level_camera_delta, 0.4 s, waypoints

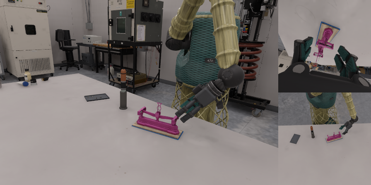R 199 318 701, -58 76 27, -42 1 -91, 78. Camera 429, 1 32 95, 100 -3 0

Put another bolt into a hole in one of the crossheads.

R377472561498487487500
